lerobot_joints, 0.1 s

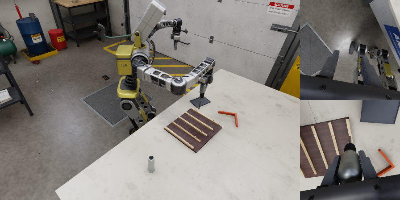R joints 89 42 -81 90 -90 98 -89, 489 -210 230, 0 0 -100, 68 73 0, 36. L joints 109 72 -83 123 -71 107 54, 330 291 320, 0 1 -100, 1 -100 -1, 44. Torso joints 405. Base. Camera 139 -1284 1011, -1 77 -63, 100 2 0
{"right_j1.pos": 89.1, "right_j2.pos": 42.2, "right_j3.pos": -81.3, "right_j4.pos": 90.0, "right_j5.pos": -90.4, "right_j6.pos": 98.2, "right_j7.pos": -89.1, "right_grip.pos": 32, "left_j1.pos": 108.5, "left_j2.pos": 72.0, "left_j3.pos": -82.9, "left_j4.pos": 122.7, "left_j5.pos": -71.1, "left_j6.pos": 107.2, "left_j7.pos": 54.3, "left_grip.pos": 40, "t1.pos": 405.2, "forward.pos": 0.0, "left.pos": 0.0, "turn_left.pos": 0.0}

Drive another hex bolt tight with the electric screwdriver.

{"right_j1.pos": 89.4, "right_j2.pos": 41.7, "right_j3.pos": -81.5, "right_j4.pos": 80.4, "right_j5.pos": -91.6, "right_j6.pos": 98.0, "right_j7.pos": -97.4, "right_grip.pos": 23, "left_j1.pos": 108.5, "left_j2.pos": 72.1, "left_j3.pos": -82.9, "left_j4.pos": 122.8, "left_j5.pos": -71.2, "left_j6.pos": 107.1, "left_j7.pos": 54.2, "left_grip.pos": 40, "t1.pos": 405.3, "forward.pos": 0.0, "left.pos": 0.0, "turn_left.pos": 0.0}
